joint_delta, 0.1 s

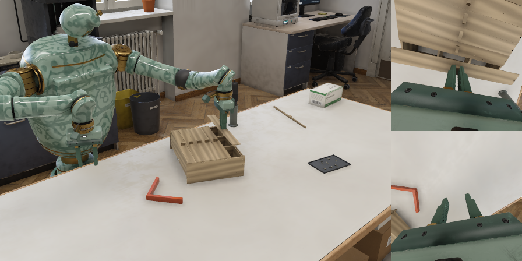R joints 109 54 -98 114 126 -104 -49, 471 -248 166, 1 0 -100, -64 -77 -1, 39. L joints 79 31 -44 64 111 -141 -50, 626 315 153, 0 0 -100, -83 56 0, 7. Torso joints 251. Base. Camera 1532 -963 834, -58 70 -41, 77 63 0

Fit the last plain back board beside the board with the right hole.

L480486513481450533457493
